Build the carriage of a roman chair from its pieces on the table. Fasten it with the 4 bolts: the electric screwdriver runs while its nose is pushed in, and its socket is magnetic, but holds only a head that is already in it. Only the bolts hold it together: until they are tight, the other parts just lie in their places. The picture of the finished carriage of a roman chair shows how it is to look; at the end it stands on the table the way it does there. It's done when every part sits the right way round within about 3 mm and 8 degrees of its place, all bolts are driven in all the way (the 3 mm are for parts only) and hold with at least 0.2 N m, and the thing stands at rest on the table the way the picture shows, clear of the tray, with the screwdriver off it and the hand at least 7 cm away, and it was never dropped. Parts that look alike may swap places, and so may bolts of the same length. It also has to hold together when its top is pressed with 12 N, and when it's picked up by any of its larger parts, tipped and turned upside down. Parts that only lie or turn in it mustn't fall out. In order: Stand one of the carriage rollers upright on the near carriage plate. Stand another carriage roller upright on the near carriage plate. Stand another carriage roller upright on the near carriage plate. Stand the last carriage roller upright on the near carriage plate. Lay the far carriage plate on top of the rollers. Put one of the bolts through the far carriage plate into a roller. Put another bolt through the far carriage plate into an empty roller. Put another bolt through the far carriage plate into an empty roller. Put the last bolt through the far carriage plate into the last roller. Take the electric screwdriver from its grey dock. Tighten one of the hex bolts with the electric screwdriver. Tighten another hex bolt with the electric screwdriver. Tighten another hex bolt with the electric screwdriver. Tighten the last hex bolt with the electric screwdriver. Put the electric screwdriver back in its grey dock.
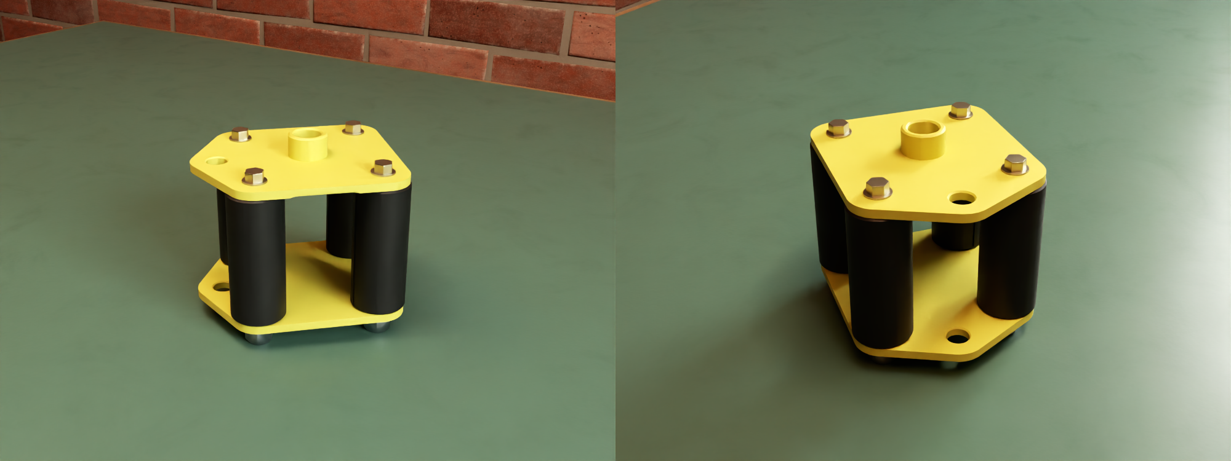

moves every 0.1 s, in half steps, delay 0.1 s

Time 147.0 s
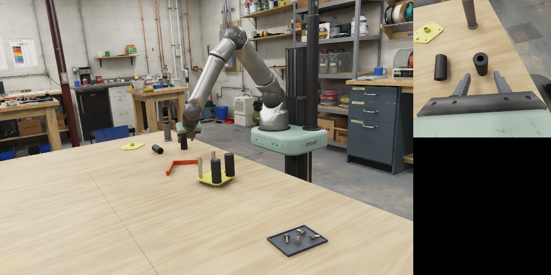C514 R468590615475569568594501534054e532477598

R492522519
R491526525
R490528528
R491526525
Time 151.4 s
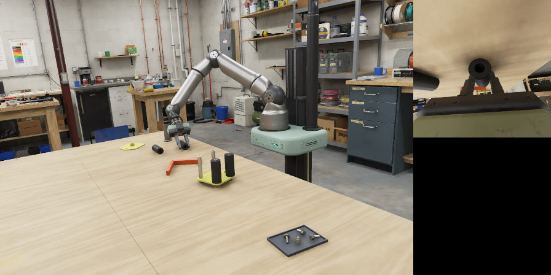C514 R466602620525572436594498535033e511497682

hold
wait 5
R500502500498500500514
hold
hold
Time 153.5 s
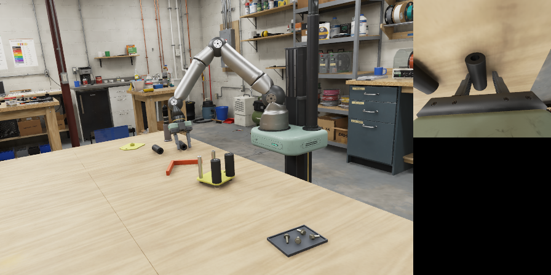C514 R465603621512595472594498534047e516480659

R499498504534500514500
R500500502534500512500
R498500502534500512500
R497500503534500514500
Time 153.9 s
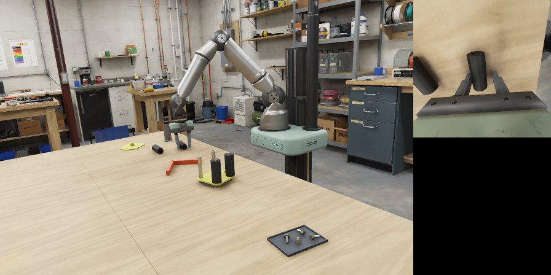C514 R465602622504600494594498534047e518476647

R497500503536500514500
R499500504536500512500
R499500504534500512500
R499500504534500514500
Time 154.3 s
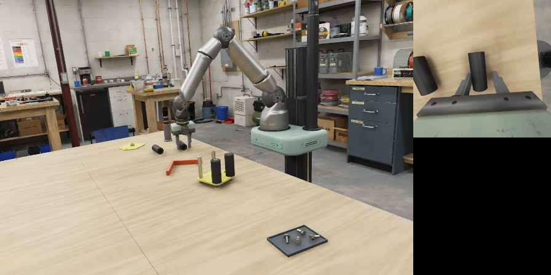C514 R465602623494598521594499533047e521474629

R500502502534500512500
R500502502534500512500
R500500502532500511500
R502498502528500510500
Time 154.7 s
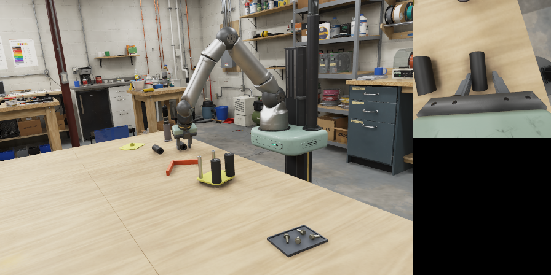C514 R464602624485588544594500533047e524476612

R500498502521500509500
R500498502513500505500
hold
hold
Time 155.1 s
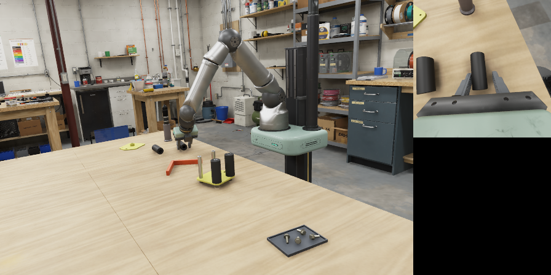C514 R464601624481581556594500533047e526479602

R500500500500500500460
R500502498500498500460
R500502498500498500490
R500500498500500500490
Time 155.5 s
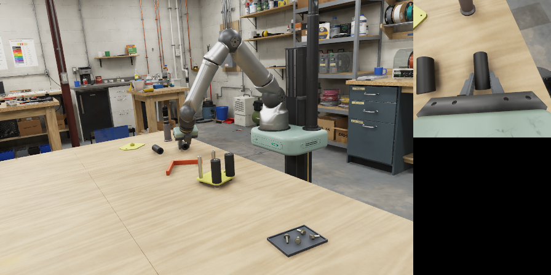C514 R464601624480580556594500534032e526479601

R500500500500500500490
hold
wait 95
R502498498
R503492497
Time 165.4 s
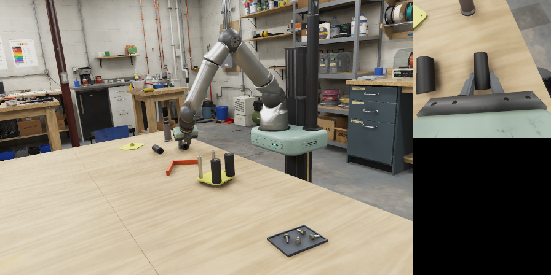C514 R464601624480580556594500534032e526479601

R504482491497500497500
R508472481495500497500
R513466468491500494500
R519462453487498493500
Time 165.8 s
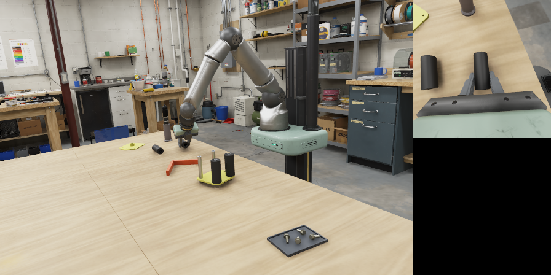C514 R465598622481582554594500534032e528476604

R524458440484498490500
R528458426480498487500
R531462417476498487500
R534466411472498486500
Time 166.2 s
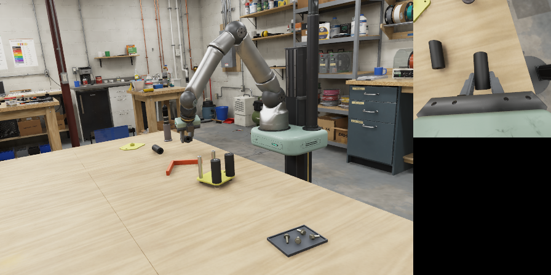C514 R470589609486589543594497535032e534470610

R535466407472496486500
R535466405473496484500
R536466403472496486500
R535466405472496486500
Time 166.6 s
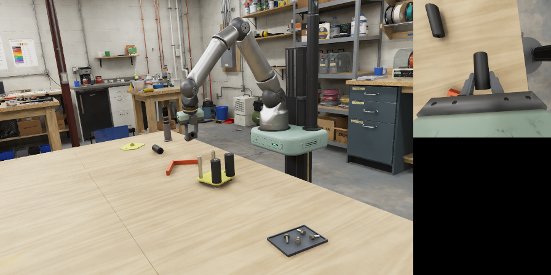C514 R478581588496597524592495539032e538466614

R537466406470496485500
R537470406470498485500
R535470405470498485500
R535470405472496486500
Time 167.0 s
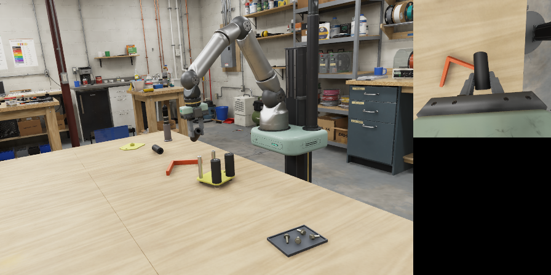C514 R486574567506600503590494542032e539465616

R534468403472496488500
R534468401470496487500
R536470401470496487500
R538474404472498488500
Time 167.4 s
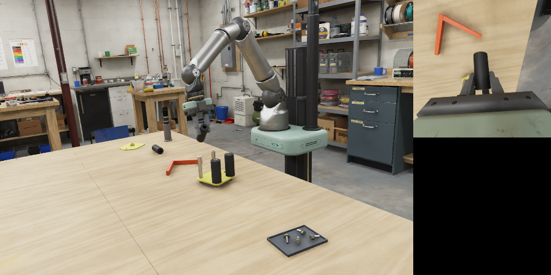C514 R494567546516597482588494547032e538466615

R534480411474498488500e489512485
R528490420475498491500
R522498435479498491500
R517504451483498494500
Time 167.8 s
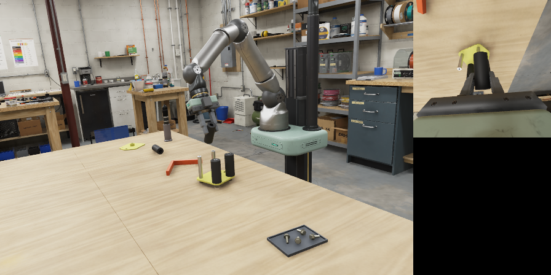C514 R501562526524590464587497549032e535469612

R512508466489500495500
R508512481495500497500
R504508491
hold
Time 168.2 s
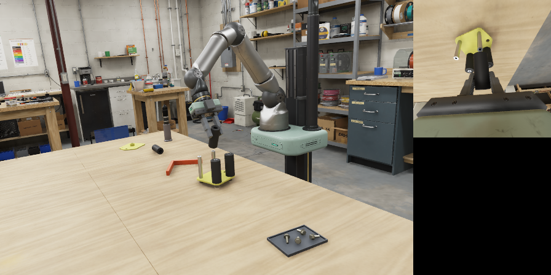C514 R504564518528585456586498550032e531472611

hold
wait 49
R500502500
R500506498
R502510498498500502500
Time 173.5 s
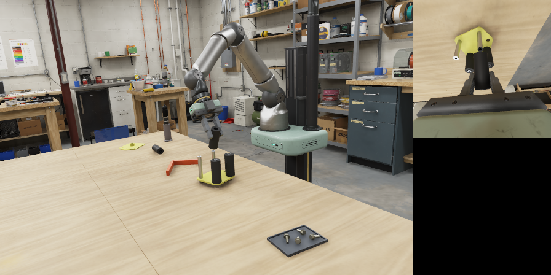C514 R504565517528585456586498550032e531472610

R502510498
R502508500
R500510500
R500510500
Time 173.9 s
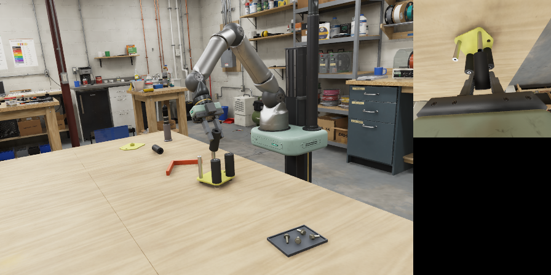C514 R505567517527585455586499551032e530472610

R500508500
R499504504
R497502505
R496502507498500498500
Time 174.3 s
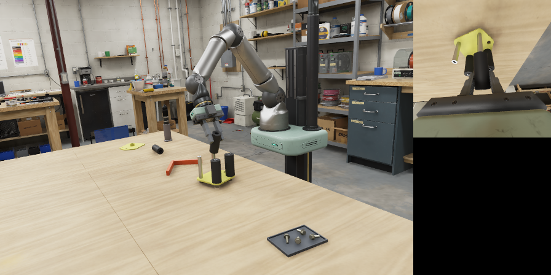C514 R505569517527585455586499551032e530473610

R496502507497500497500
R496500507491500496500
R496498509489500494500
R494498509488500491500
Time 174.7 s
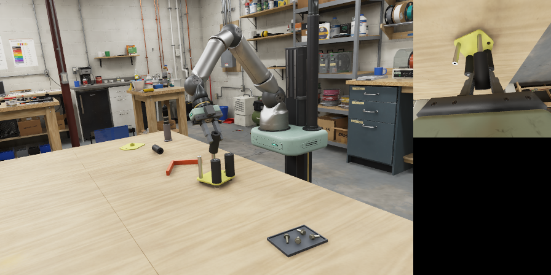C514 R504569519530582451586499551032e527474614

R494498509488500491500
R494498509488500491500
R494498509488500491500
R494498509486500491500
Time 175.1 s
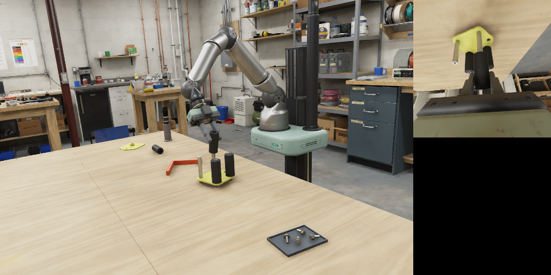C514 R503568520536573442586498551032e521476619

R496498509484500490500
R496500509484500490500
R496500507486500491500
R497504503491500494500
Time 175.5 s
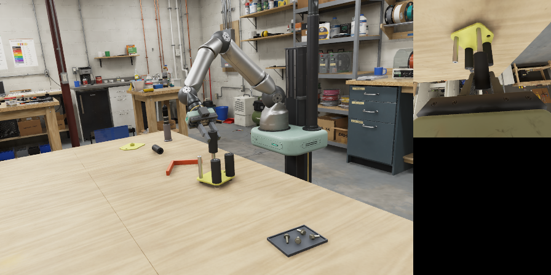C514 R502568521540563434586498551032e516479624

R500504500496500499500
hold
hold
hold
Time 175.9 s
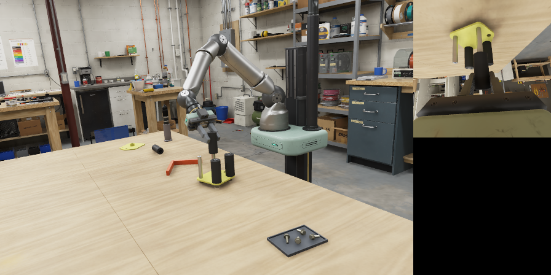C514 R502568522542560431586499551032e514481626

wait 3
R500500500
R500506500
R500512500
R500524500
R502534500
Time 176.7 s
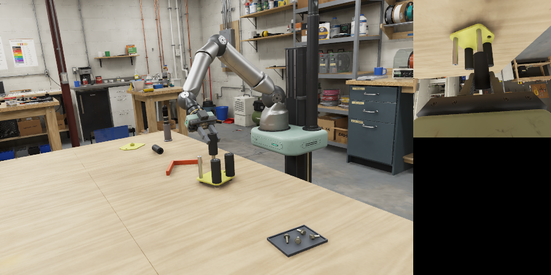C514 R502570522541560431586499551032e513482626

R500544500
R500548500
R500546500
R500538500500500498500
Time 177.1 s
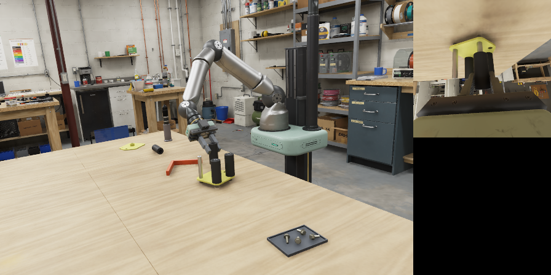C514 R502581522542559431586499551032e507489625

R500530500501500496500
R498524500503500497500
R500514500504500501500
R500508500501500504500
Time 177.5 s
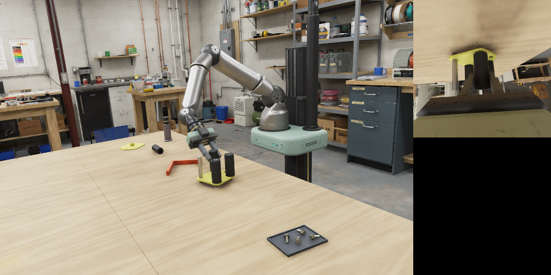C514 R502586522543560432586497551032e504492624

R500508500497500505500e500498500
R500508500495500503500
R500502502497500497500
R498502500499500496500
